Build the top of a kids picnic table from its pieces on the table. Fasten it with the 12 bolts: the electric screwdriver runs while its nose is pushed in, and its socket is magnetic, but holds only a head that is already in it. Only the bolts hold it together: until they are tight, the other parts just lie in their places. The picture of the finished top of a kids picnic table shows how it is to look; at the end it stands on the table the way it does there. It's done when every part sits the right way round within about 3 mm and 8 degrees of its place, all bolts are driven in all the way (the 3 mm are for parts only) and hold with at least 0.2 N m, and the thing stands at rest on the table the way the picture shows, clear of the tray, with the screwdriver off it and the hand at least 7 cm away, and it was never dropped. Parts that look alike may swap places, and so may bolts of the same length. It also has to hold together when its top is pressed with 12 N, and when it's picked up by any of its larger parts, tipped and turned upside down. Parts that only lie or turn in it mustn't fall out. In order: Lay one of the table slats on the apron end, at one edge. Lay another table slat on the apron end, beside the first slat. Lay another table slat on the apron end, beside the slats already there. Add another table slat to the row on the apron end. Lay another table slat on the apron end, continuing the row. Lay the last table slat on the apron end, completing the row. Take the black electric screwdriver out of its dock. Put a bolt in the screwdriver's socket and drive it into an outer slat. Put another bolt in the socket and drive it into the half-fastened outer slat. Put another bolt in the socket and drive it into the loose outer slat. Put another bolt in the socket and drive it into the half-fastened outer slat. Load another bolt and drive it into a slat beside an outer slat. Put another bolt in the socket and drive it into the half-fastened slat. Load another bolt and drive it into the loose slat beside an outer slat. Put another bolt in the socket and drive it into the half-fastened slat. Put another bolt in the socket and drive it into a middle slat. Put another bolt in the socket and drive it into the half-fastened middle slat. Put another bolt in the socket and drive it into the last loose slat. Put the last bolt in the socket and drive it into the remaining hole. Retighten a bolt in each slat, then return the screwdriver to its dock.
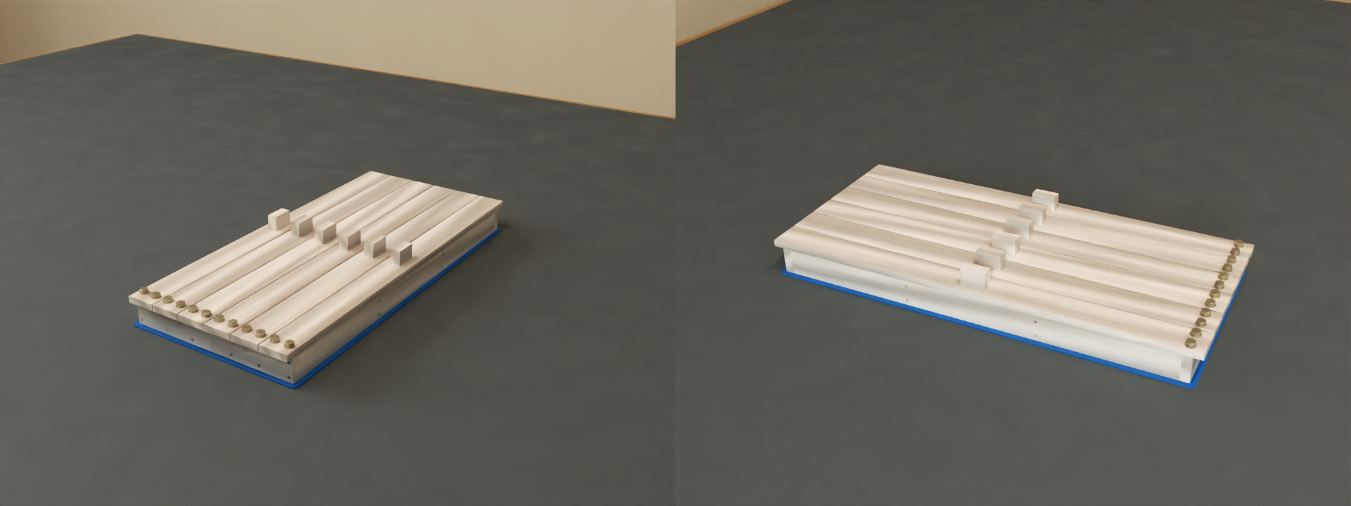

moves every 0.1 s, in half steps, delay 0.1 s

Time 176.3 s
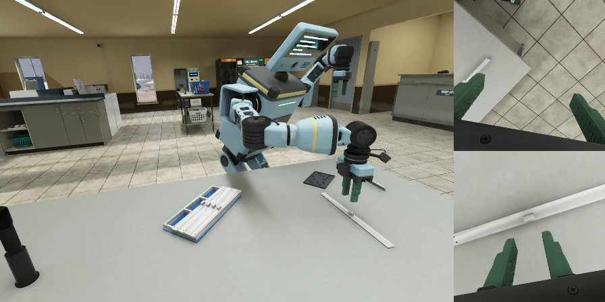C519 R598599410500600500513500401033e524544431 L656532562500600500573500568110e663485638

R508528498
R502516499
R500506500
hold
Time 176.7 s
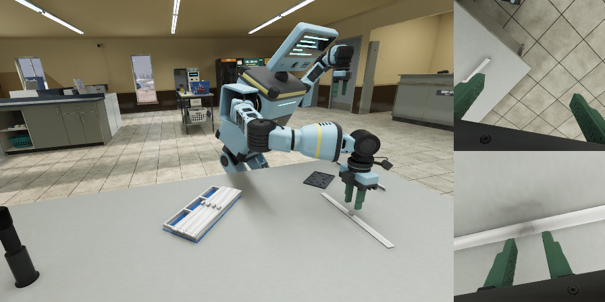C519 R601605410500600501520501402033e527547432 L656532562500600500573500568110e663485638

R500500500
hold
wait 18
R500504500
R501514502
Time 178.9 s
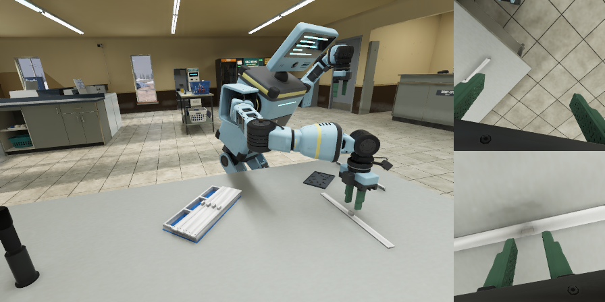C519 R601606410500600500520500402033e527547432 L656532562500600500573500568110e663485638

R501524502
R499530503
R499528503500498500500
R500522500
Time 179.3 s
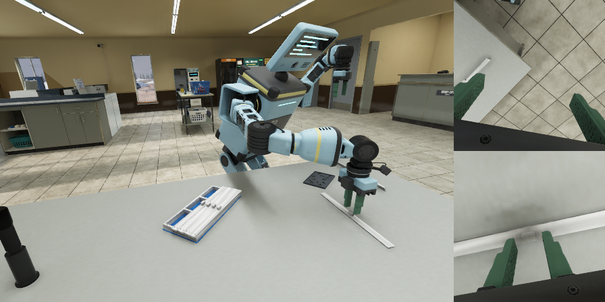C519 R601611410500600500520500402033e527549432 L656532562500600500573500568110e663485638

R500516500
R500512500
R500508500
R500504500
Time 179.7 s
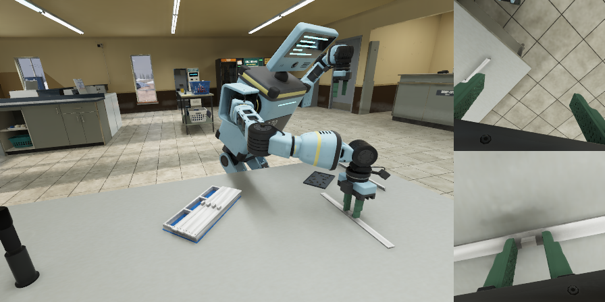C519 R601614410500600500521500402033e527551433 L656532562500600500573500568110e663485638

hold
R500500500500500500467
hold
hold
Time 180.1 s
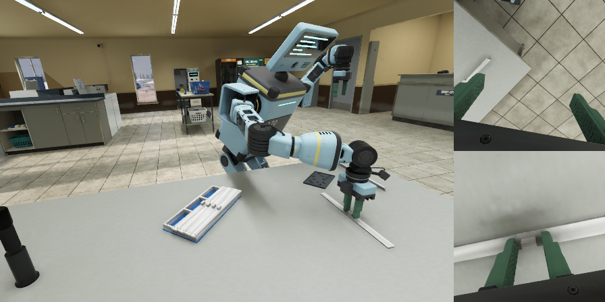C519 R601614410500600500521500402024e527551433 L656532562500600500573500568110e663485638

hold
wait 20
R500498500
R500492500
R500482500
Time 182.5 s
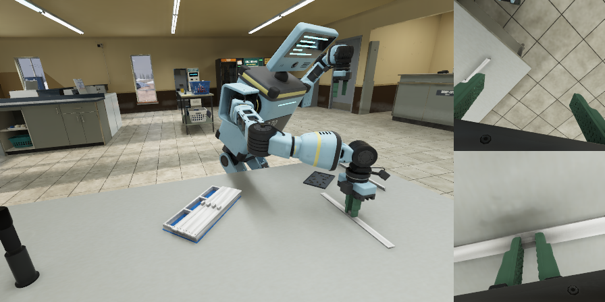C519 R601614410500600500521500402017e527551433 L656532562500600500573500568110e663485638

R500464500
R500448500
R500434500
R501430502
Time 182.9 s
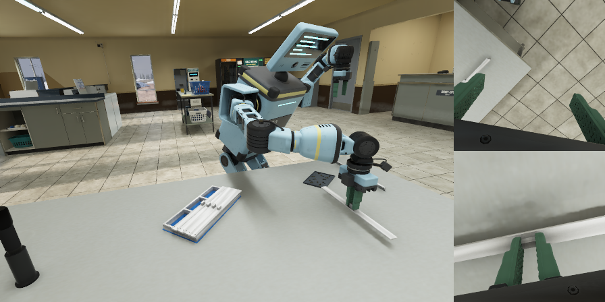C519 R601605410500600500521500402017e527548432 L656532562500600500573500568110e663485638

R501432502
R500440500
R500456500
R500470500
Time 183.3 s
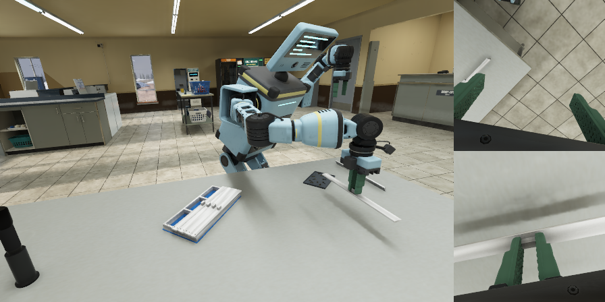C519 R601591410500600500521500402017e526542431 L656532562500600500573500568110e663485638

R500486500
hold
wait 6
B500499499
B499497497
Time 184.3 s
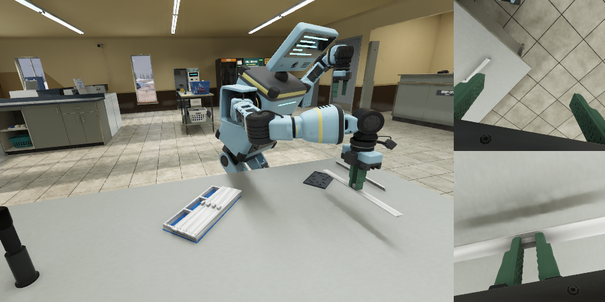C519 R601589410500600500521500402017e527540431 L656532562500600500573500568110e663485638

B498493495
B498489492
B497486488
B496482485
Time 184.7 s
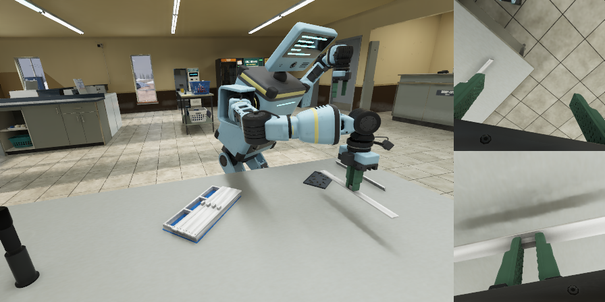C519 R596589408500600500520500402017e522540430 L653532559500600500574500567110e662485635

B495479482
B495476480
B494473478
B493471476
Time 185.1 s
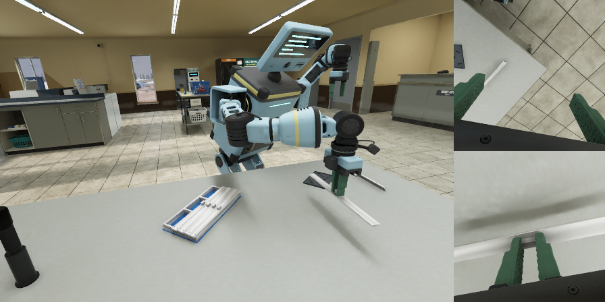C519 R580589401500600500514500401017e507540427 L645532549500600500577500563110e657485624

B492469474
B492467473
B492465471
B492464470
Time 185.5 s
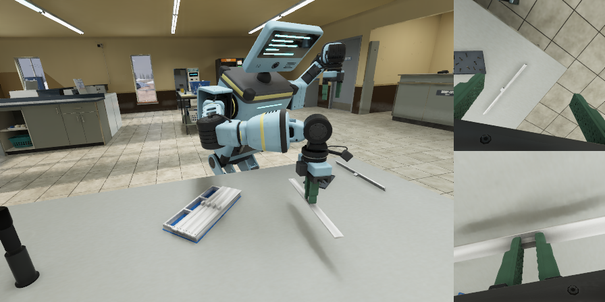C519 R554589393500600500507500400017e484540424 L631532535500600500582500557110e649485609

B491462469
B491461468
B491461468
B490461468
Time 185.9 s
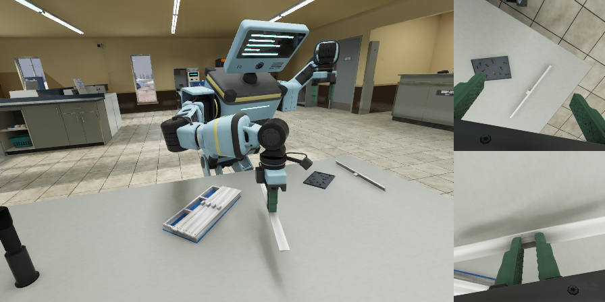C519 R523589385500600500497500400017e456540422 L612532519500600500587500549110e637485592

B490462468
B491463468
B492464470
B492465471
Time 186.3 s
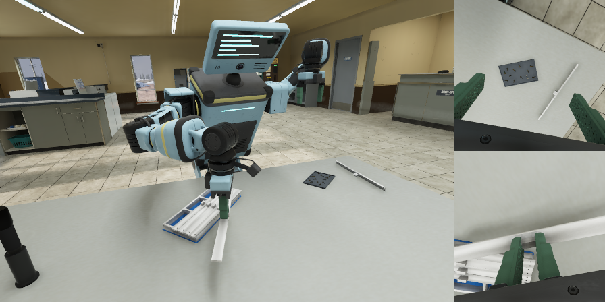C519 R490589380500600500487500401017e427540424 L592532505500600500591500540110e624485574

B492466472
B492468474
B493471476
B494474478
